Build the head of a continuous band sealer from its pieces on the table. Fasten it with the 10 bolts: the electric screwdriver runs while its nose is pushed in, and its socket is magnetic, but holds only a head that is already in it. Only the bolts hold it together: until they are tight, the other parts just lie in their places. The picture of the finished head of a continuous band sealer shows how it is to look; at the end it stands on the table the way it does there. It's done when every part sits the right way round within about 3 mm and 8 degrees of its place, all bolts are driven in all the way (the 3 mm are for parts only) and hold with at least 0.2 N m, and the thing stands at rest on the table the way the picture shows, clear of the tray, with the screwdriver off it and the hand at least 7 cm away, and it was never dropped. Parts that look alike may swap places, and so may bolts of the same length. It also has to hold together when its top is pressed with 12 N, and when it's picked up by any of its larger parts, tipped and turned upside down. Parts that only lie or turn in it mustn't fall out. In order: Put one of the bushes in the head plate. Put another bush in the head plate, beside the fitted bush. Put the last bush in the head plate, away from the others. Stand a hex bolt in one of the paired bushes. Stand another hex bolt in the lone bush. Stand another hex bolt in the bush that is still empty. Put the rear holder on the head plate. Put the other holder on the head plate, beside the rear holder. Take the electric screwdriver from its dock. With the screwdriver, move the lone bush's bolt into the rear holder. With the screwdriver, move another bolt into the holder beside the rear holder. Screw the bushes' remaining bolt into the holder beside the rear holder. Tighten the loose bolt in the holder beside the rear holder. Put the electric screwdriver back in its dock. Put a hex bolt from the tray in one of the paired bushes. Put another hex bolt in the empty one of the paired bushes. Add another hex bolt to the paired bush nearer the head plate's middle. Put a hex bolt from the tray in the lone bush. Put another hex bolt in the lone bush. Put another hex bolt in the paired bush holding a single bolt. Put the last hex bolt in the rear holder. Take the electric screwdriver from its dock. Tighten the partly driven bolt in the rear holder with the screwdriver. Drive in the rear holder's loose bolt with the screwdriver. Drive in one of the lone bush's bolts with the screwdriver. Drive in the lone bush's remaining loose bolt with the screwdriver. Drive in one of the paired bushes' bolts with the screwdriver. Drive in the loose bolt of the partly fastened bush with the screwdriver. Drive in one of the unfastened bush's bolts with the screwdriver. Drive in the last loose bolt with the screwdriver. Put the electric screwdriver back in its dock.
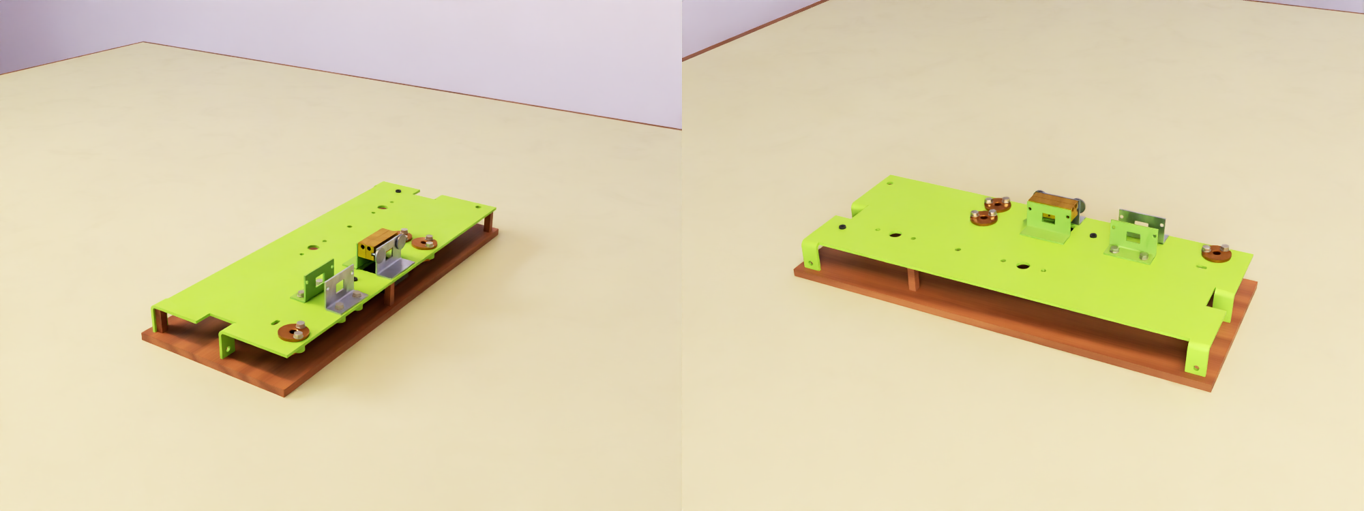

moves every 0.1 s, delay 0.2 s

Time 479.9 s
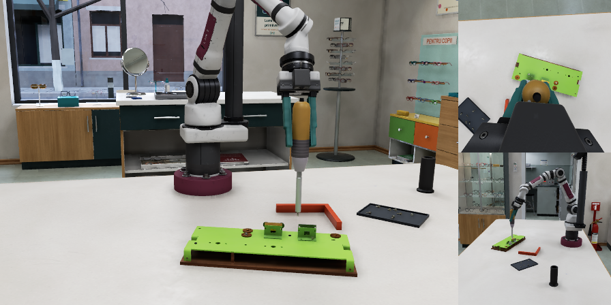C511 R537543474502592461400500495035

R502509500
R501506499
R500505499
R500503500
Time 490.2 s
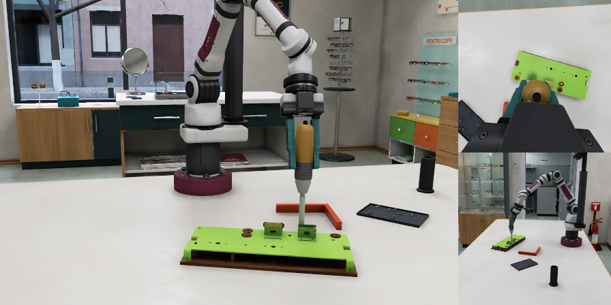C511 R538553473502593462400500495035

R500503500
hold
hold
hold
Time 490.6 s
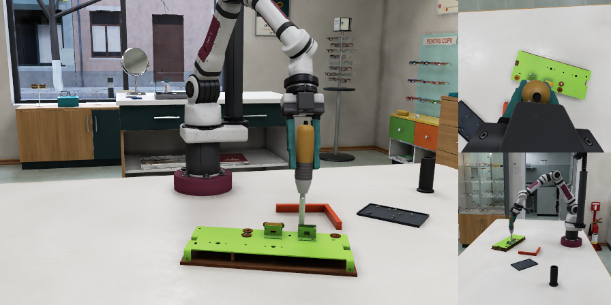C511 R538553473502593462400500495035

hold
hold
R499501500
R499499500
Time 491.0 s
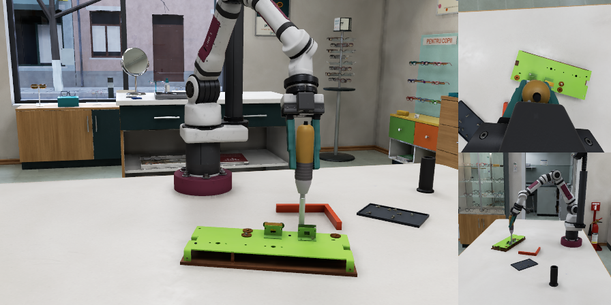C511 R538553473502593462400500495035

R499498500
hold
R500499500
hold
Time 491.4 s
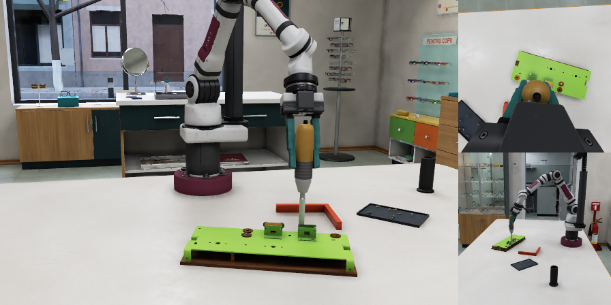C511 R538552473502593462400500495035

hold
hold
hold
hold
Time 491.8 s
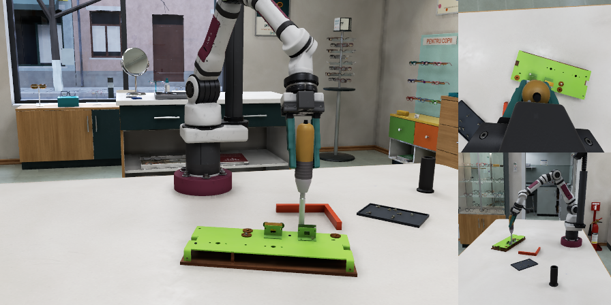C511 R538552473502593462400500495035

hold
hold
hold
hold
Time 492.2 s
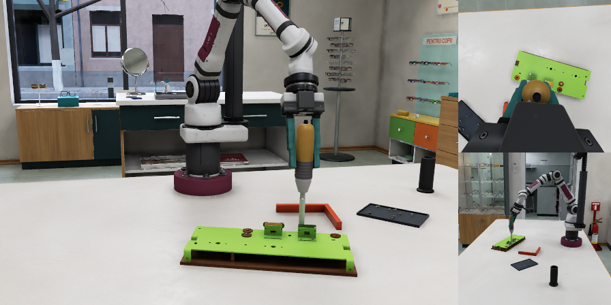C511 R538552473502593462400500495035

hold
hold
hold
hold
hold
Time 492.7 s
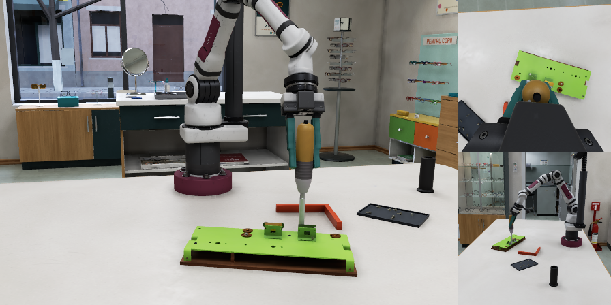C511 R538552473502593462400500495035

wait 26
R499498500
R498496500
R499495500
R499493500
R500492500
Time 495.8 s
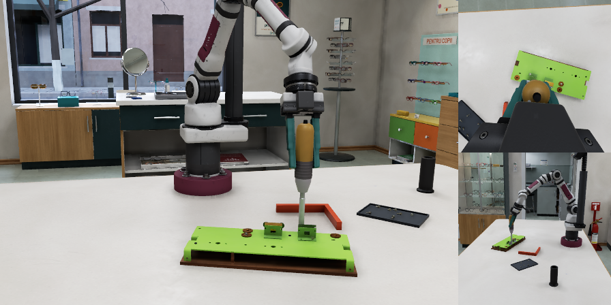C511 R538552473502593462400500495035

R499487500
R498480500499500499500
R490474498497500498500
R475471495496499498500
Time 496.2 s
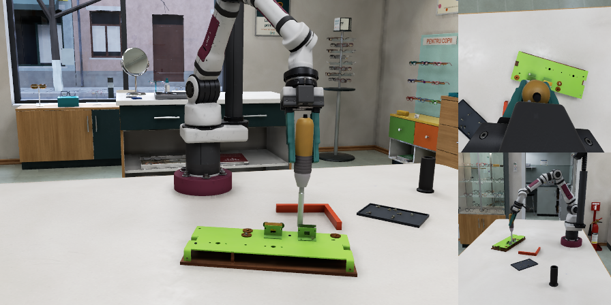C511 R537548473502593462400499495035

R462478492496499498500
R455495491
R457510492500501501500
R467517496502501502500
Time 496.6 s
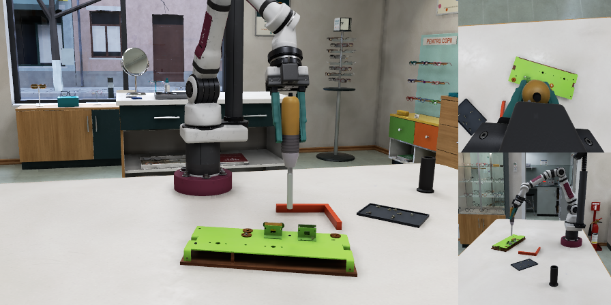C511 R526538471506590458400503493035

R477518499502501503500
R485516500502500502500
R490513501502500501500
R493510501502500501500
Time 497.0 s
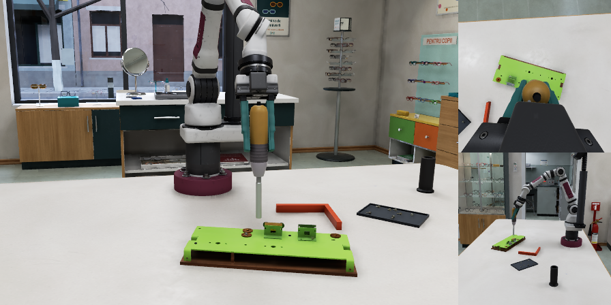C511 R514544469504591459400501494035

R495508501
R497506500
R498504500501501500500
R498502500
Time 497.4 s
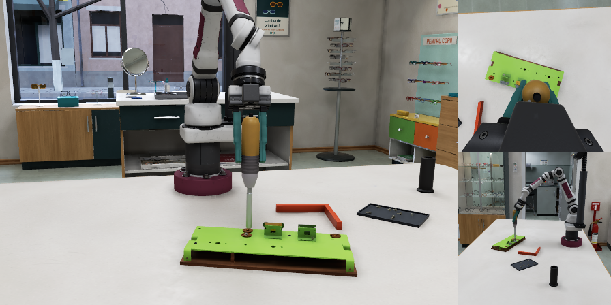C511 R511550470502592462400500494035

R498501500
hold
R500500501
hold
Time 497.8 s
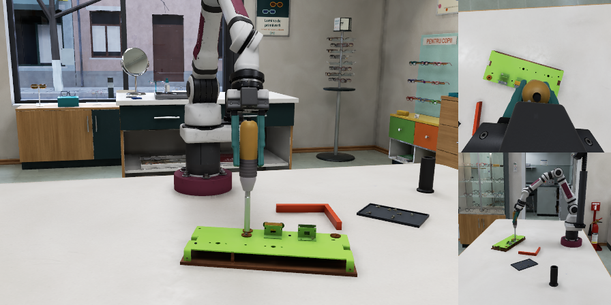C511 R510551470502593462400500495035

R501499500
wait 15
R500500500
R499501501
R499502501
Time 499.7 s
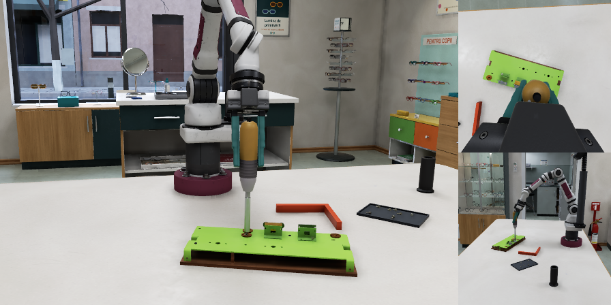C511 R510551470502593462400500495035

R499502500
R499503500
R499503501
R500503501
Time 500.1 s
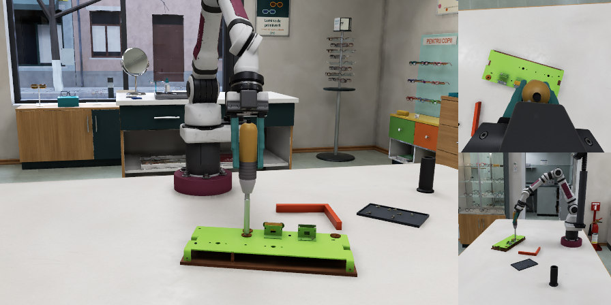C511 R510552470502593462400500495035

R500504501
hold
hold
R500503500
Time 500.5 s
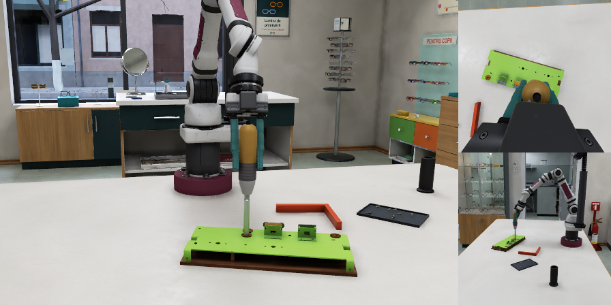C511 R510553470502592462400500495035

hold
hold
R500501500
R500500500
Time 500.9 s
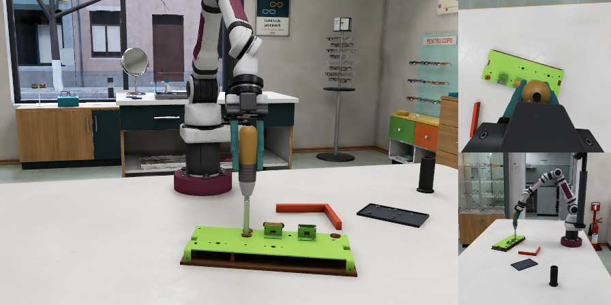C511 R510553470502593462400500494035

R500499500
hold
hold
hold
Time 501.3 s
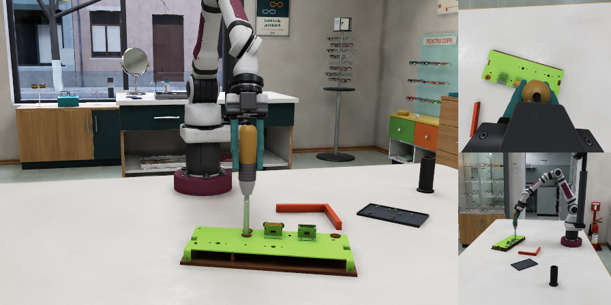C511 R510553470502593462400500495035

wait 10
R500500500
R500499500
R501497500
R501494499
R501491498
R502487499
R506482500498499499500
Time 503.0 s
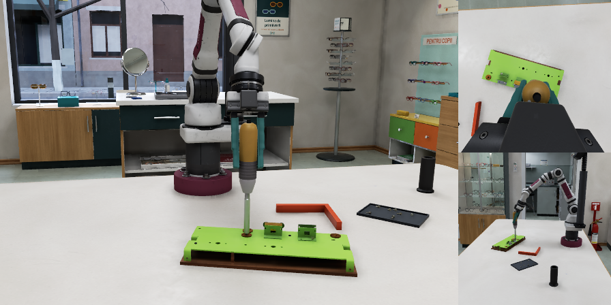C511 R510551470502593463400500495035

R517475500497499499500
R527471501496499498500
R538473503496500498500
R545480505497500498500
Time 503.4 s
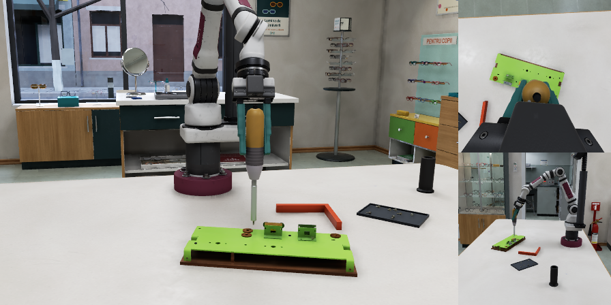C511 R516542470503591459400501494035

R548494506500500499500
R546507506503499500500
R537515505503500501500
R526517503503500501500
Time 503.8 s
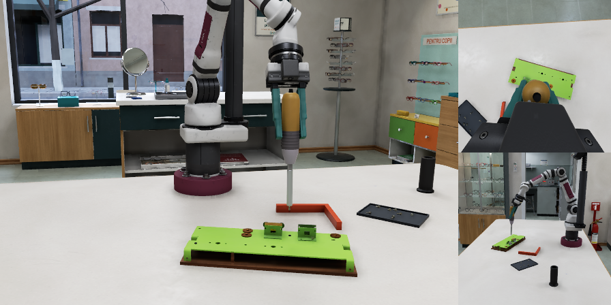C511 R535538472503591459400501494035

R515516501
R508514500501500500500
R504512501
R502510502
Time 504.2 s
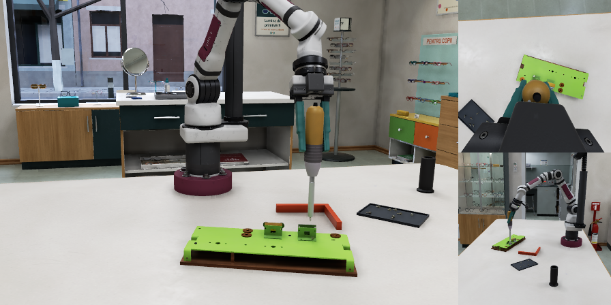C511 R542545473502592462400500494035

R501506501
R500503500
R499503500501500500500
R499503500
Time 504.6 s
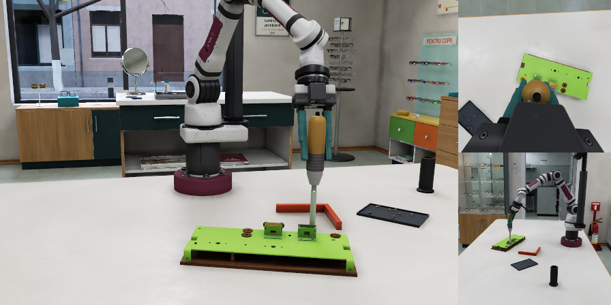C511 R543549473502592462400500494035

hold
R500500500
R500500500
hold
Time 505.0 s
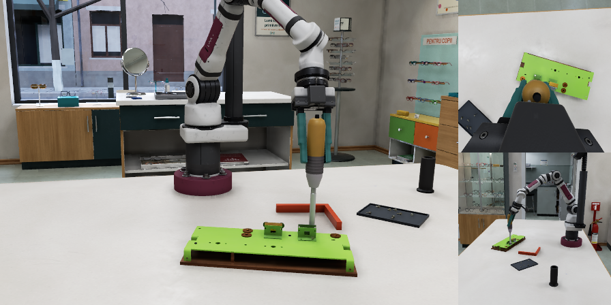C511 R543550473502593463400500494035

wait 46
R501499500
R501500500
hold
R500500500
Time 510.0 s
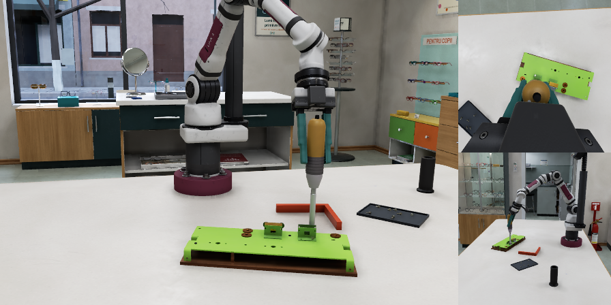C511 R543550473502593463400500494035

R500500500
hold
R500500500
hold
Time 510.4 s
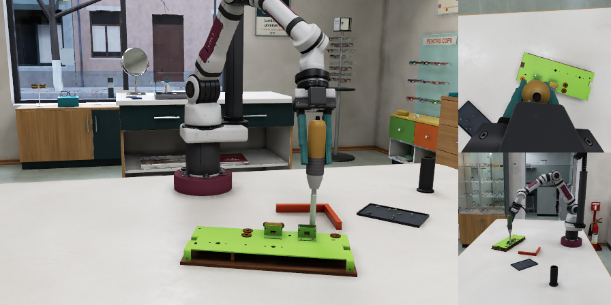C511 R543550473502593463400500494035

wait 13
R500499501
R499499501
hold
R499500500
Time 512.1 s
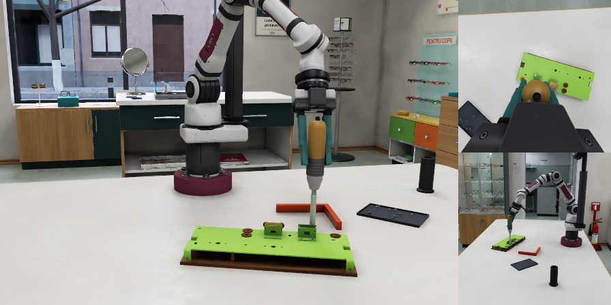C511 R543551473502593463400500494035

hold
R500499499
hold
hold
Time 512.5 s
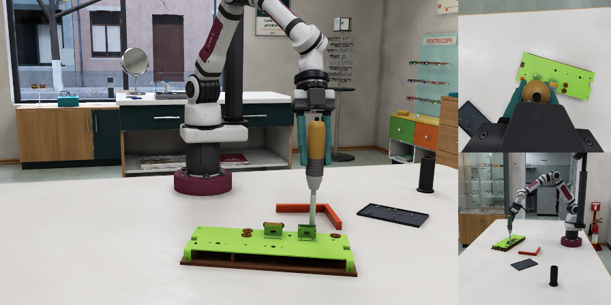C511 R543551473502593463400500494035

R501499500
R501499501
R501499501
R501499502
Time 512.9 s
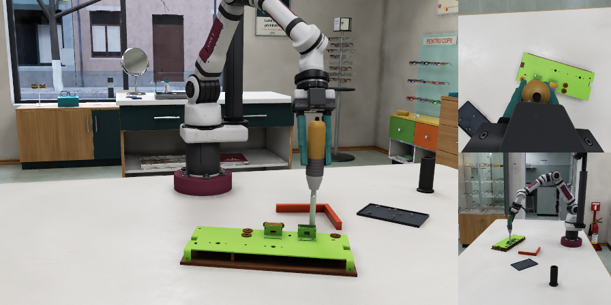C511 R543551473502593463400500494035

hold
R500499502
hold
R499499501
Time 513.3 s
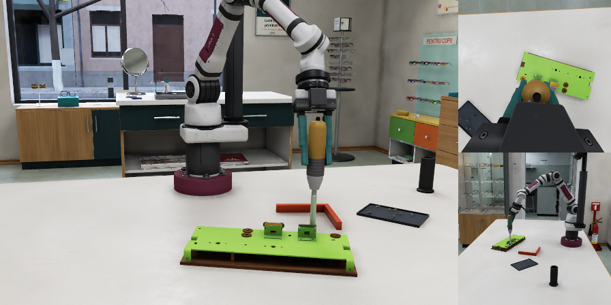C511 R544551473502593463400500494035

R498499500
R499499499
R500499498
hold
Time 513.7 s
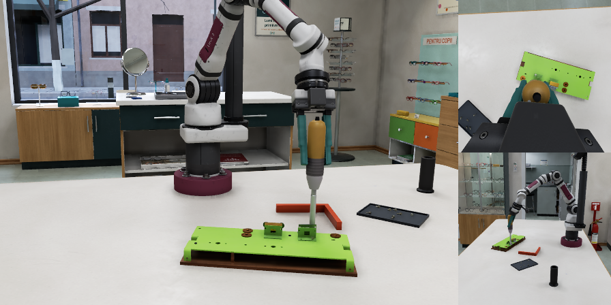C511 R543551473502593463400500494035

R500500499
hold
hold
hold
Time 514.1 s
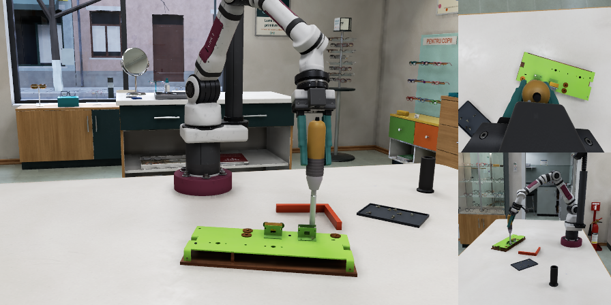C511 R543551473502593463400500494035

hold
hold
hold
hold
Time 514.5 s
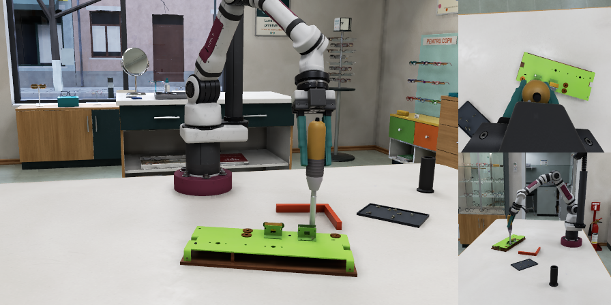C511 R543551473502593463400500494035

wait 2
R500500500
R500501500
R500501500
R500500500
R500500500
R500500500
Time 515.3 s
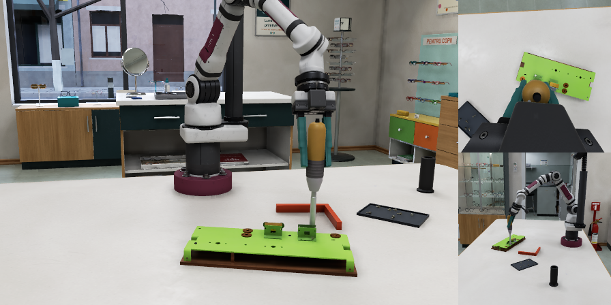C511 R543552473502593463400500494035

R500500500
R500500499
hold
R501500500
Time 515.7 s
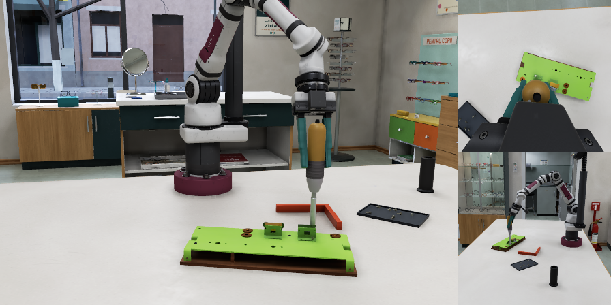C511 R543552472502593463400500494035

R501500501
hold
R499501501
R499501502
